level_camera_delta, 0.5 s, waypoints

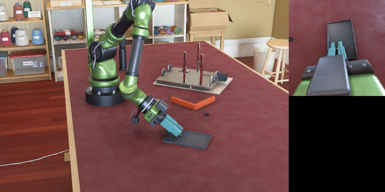R 106 596 1171, 75 62 -22, -28 0 -96, 11. Camera 617, 0 37 93, 100 1 0

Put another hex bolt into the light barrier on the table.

R500500500500500501493
